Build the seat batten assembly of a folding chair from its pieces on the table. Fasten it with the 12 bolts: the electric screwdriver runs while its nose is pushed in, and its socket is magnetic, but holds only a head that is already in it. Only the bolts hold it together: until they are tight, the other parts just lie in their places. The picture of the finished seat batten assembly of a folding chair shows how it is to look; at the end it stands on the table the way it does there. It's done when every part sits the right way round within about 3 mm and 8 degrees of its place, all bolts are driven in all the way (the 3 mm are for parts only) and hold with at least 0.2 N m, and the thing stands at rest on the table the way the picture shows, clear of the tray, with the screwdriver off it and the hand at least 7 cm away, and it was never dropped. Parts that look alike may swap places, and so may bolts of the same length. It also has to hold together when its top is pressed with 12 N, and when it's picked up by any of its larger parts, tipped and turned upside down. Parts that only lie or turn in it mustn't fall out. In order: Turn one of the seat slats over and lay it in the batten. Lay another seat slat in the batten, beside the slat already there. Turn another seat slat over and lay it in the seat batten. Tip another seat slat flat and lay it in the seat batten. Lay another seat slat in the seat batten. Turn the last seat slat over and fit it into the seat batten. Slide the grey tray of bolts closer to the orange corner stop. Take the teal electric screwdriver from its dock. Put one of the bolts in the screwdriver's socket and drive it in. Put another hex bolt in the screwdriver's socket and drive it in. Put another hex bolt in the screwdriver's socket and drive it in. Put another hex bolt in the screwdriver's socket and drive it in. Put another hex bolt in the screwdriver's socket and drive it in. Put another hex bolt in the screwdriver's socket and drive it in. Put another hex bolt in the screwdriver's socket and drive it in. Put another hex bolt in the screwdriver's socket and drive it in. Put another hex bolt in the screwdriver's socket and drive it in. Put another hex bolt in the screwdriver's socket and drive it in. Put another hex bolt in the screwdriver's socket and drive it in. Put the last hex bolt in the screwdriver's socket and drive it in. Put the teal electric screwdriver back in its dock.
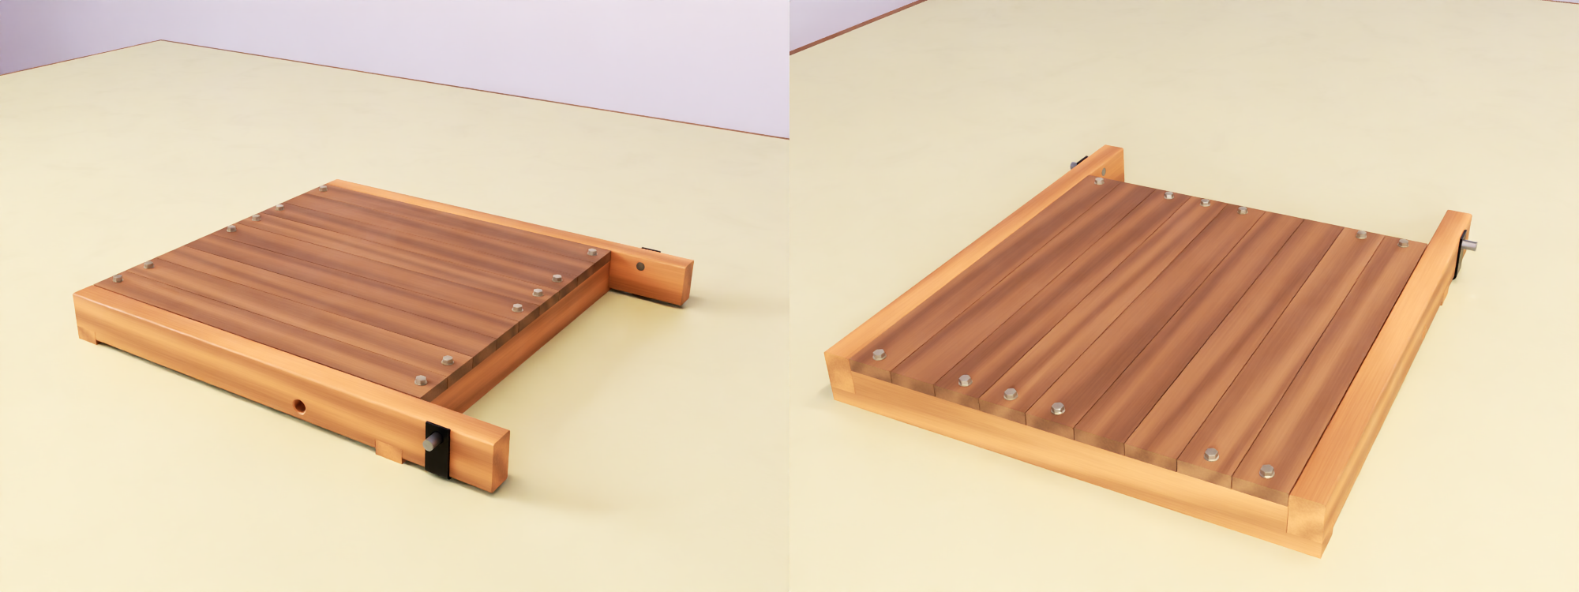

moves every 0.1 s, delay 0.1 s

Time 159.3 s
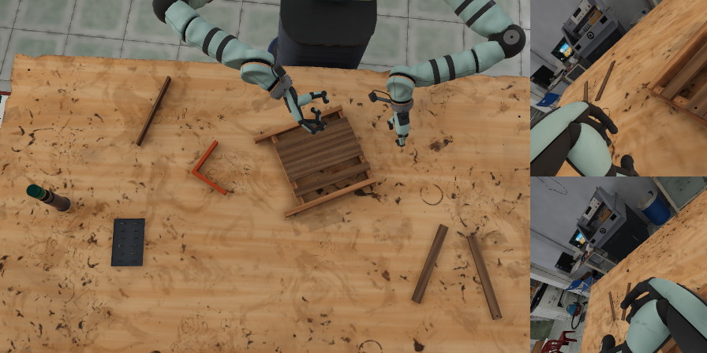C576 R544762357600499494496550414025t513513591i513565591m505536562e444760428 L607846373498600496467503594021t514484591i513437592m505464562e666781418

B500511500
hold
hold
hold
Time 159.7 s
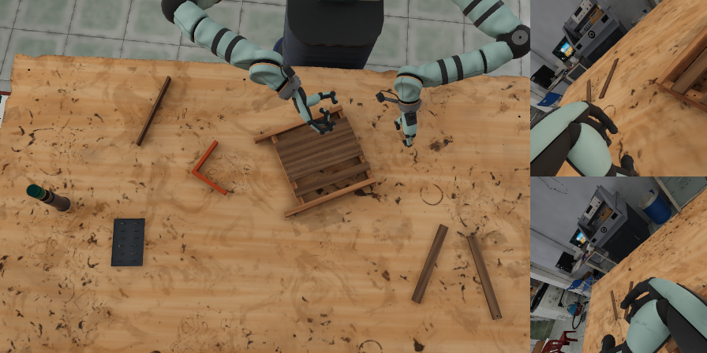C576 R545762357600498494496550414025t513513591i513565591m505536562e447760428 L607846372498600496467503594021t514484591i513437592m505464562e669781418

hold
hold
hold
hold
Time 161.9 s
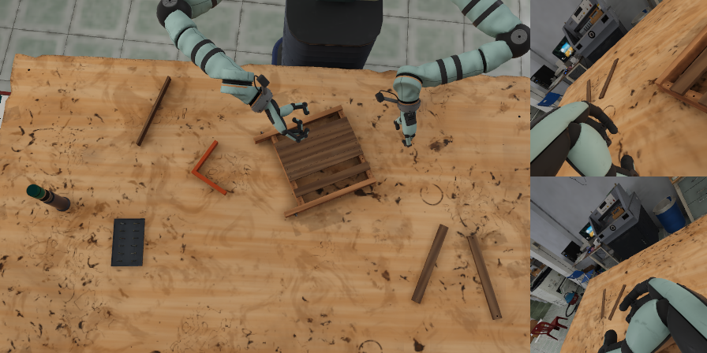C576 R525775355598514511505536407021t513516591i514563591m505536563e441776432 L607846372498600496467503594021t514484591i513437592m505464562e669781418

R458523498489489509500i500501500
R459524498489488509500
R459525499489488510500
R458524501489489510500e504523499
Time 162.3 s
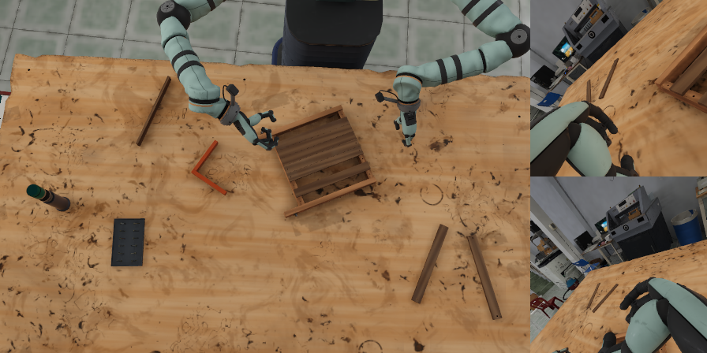C576 R505787354592531523517521404022t514515590i513564591m505536563e439784435 L607846372498600496467503594021t514484591i513437592m505464562e669781418

R459523505489489510500
R460524510489488510500e503518501
R461523513489488510500
R462524513490489510500
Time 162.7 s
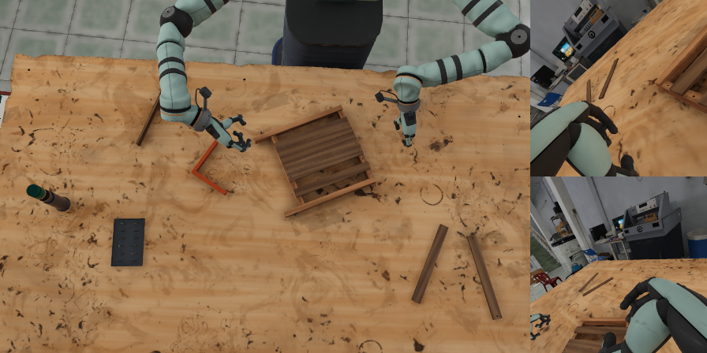C576 R486798358582548531532508405022t514515590i513564591m505536563e439792437 L607846372498600496467503594021t514484591i513437592m505464562e669781418

R462523513490489511500e503510500
R462523514490488511500
R461523513490488510500
R461523513489489510500
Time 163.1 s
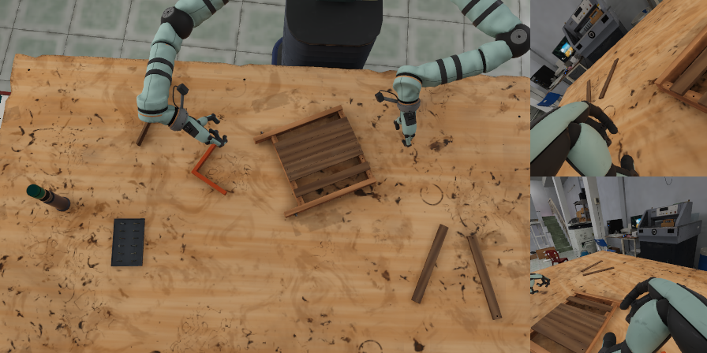C576 R468810363568564535547498412022t514515590i513564591m505536563e439795438 L607846372498600496467503594021t514484591i513437592m505464562e669781418

R461524513489489511500
R461525513490489511500
R462524515490489511500
R462522518490488511500
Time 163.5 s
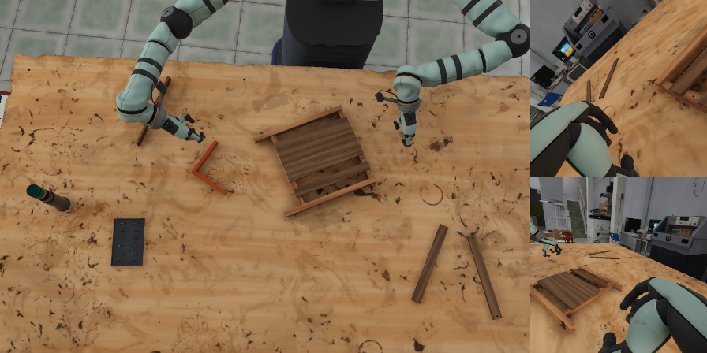C576 R450822369552579532561492421022t514515590i513564591m505536563e439796439 L607846372498600496467503594021t514484591i513437592m505464562e669781418

R462521522490488511500
R464521525490489511500
R465521527489489511500
R466521529489489511500
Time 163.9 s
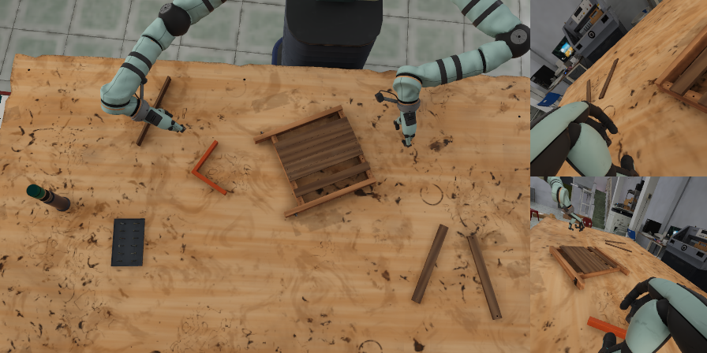C576 R432833379534591525575490435022t514515590i513564591m505536563e436797444 L607846372498600496467503594021t514484591i513437592m505464562e669781418

R467520528490489510500
R467519528490488510500
R467520528490489511500
R467521527490489510500
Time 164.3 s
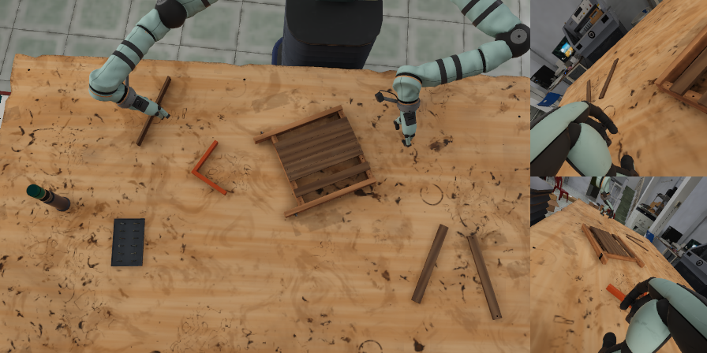C576 R416843391516598514586493450022t514515590i513564591m505536563e433799452 L607846372498600496467503594021t514484591i513437592m505464562e669781418

R469519525491490509500
R474515521492492508500
R481510516494493506500
R489506511497495505500
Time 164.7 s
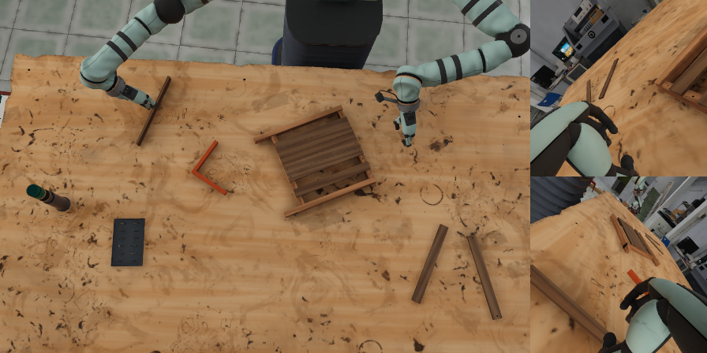C576 R403851399504600503593497462022t514515590i513564591m505536563e432800454 L607846372498600496467504594021t514484591i513437592m505464562e669781418

R495503506498498503500
hold
hold
hold
hold
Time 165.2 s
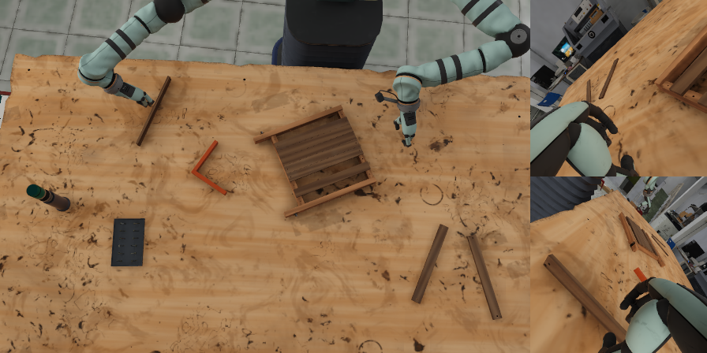C576 R402852401502600501593499464022t514515590i513564591m505536563e432800455 L607846372498600496467503594021t514484591i513437592m505464562e669781418

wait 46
R503500501t500505500i500495500
R507504500t501511500i501489500
R512508499t500502500i500499500m500500499
R516512498t501504498i501496498m500500498
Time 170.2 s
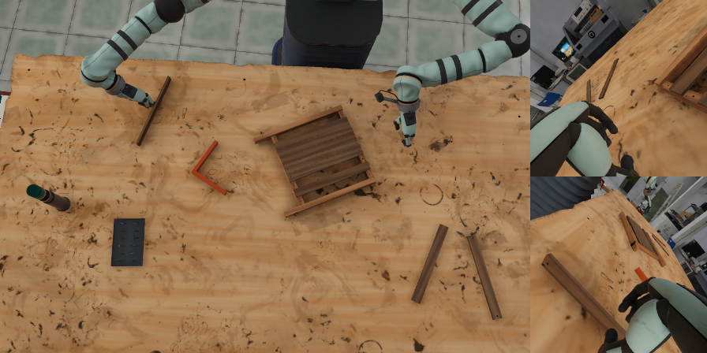C576 R404855400502600501593499464012t514522591i514557592m505536563e432803457 L607846372498600496467503594021t514484591i513437592m505464562e669781418

R515513498t500507497i501493496m500500497
R511512499t501510497i502490496m500500497
R506510500t501509498i501492498m500500497
R503508500t501507498i501494499m500500497
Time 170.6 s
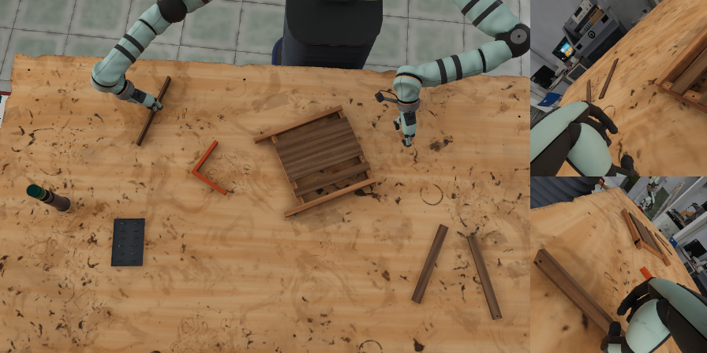C576 R409861399502600501593499464000t515530588i516549588m505536559e433807459 L607846372498600496467503594021t514484591i513437592m505464562e669781418

R502506500t501505499m500500497
R502505501t500504499i500496500m500500497
R502504502t499492504i498506504m500500505
R501503502i498508504
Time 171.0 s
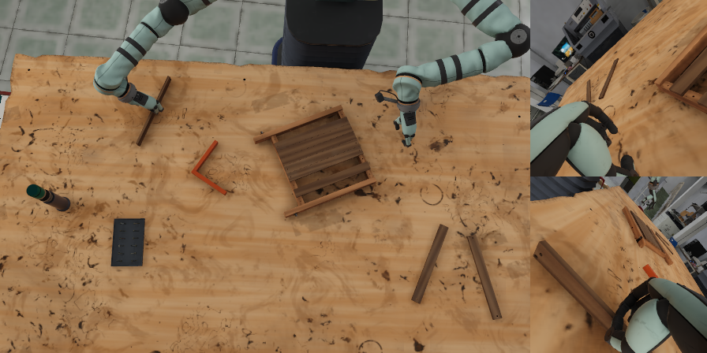C576 R409863399502600501593499464000t515533587i516546588m506536559e434808458 L607846373498600496467504594021t514484591i513437592m505464562e669781418

Rt499490504i498510505
R499504502t499490504i498509505
R497504502t500491505i500502501
R496503502t500492505i500498500m500500501
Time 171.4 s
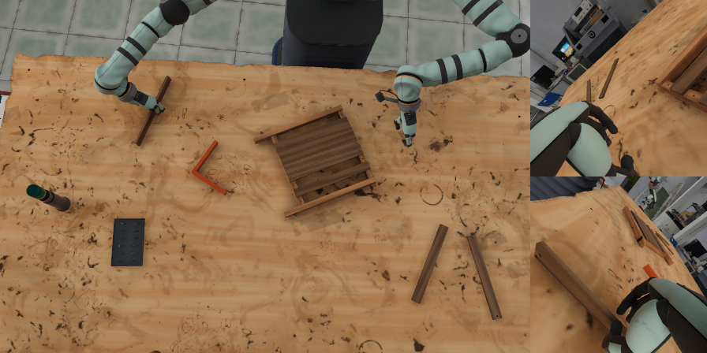C576 R408863399501600501593499464007t514526588i514555592m505536562e434808457 L607846373498600496467503594021t514484591i513437592m505464562e669781418

R497503502t500494505
R498502502t500498503
R498498503t500502500
R499497503t500505499
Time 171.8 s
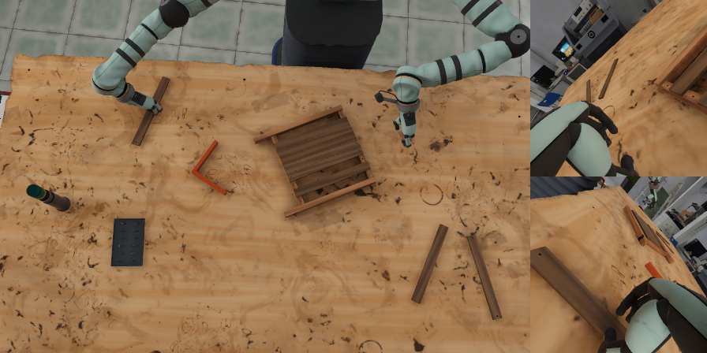C576 R406865400502600501593499464011t514521592i515553592m506536562e434807456 L607846372498600496467503594021t514484591i513437592m505464562e669781418

R500498503t500503498i500501499
R500500502
R501501501t500498499i500503499
R502501501i500503500
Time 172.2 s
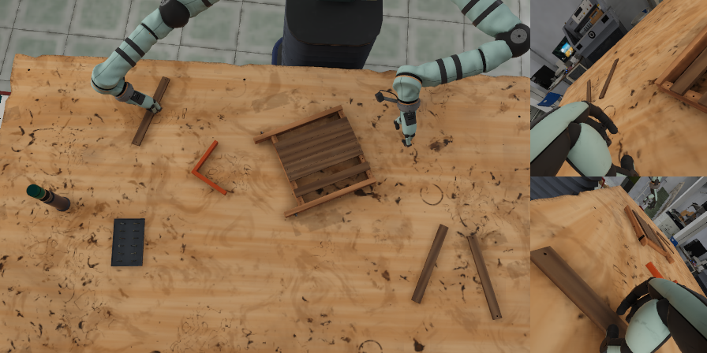C576 R406866400502600501593499464009t514524590i515554591m506536562e435807455 L607846372498600496467504594021t514484591i513437592m505464562e669781418

R501501501t500497500i500504500
R501501501
R502501502t499496500i499504500
R501500502
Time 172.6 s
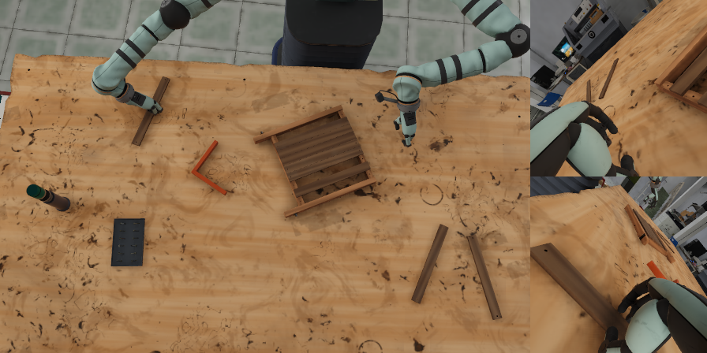C576 R406867400502600501593499464014t514521590i514559591m506536563e435808455 L607846372498600496467503594021t514484591i513437592m505464562e669781418

Rt499496500i499504500
R500499501t500497500
R499499502t500496500i500503500
R499498502
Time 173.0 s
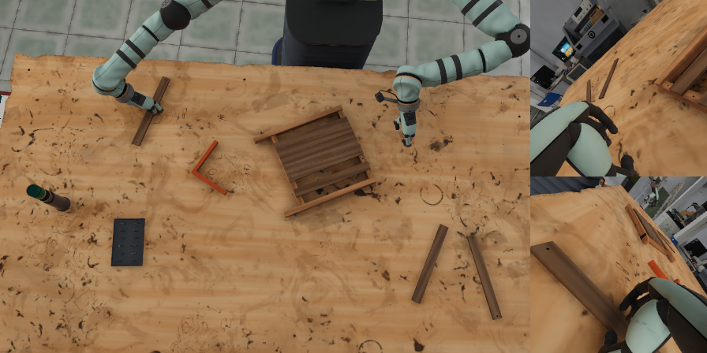C576 R405868400502600501593499464021t513516590i514563591m506536563e435807453 L607846372498600496467503594021t514484591i513437592m505464562e669781418

R499497502
hold
hold
hold
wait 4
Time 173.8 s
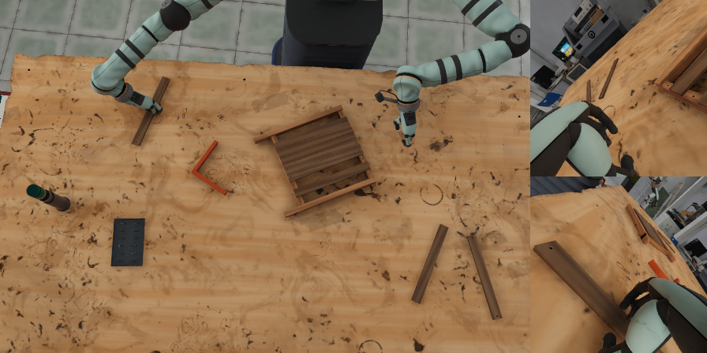C576 R405868401502600501593499464023t514515590i514564591m506536563e435807453 L607846372498600496467503594021t514484591i513437592m505464562e669781418

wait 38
R502498501
R503498500
R504499499
R505501499
R504501500
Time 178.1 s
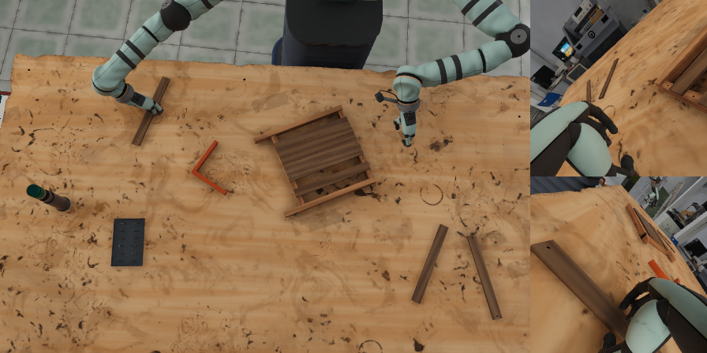C576 R406868400502600501593499464023t514515590i514564591m506536563e436808453 L607846372498600496467503594021t514484591i513437592m505464562e669781418

R503501501500499501500
R503501501
R502501501500500500500
hold
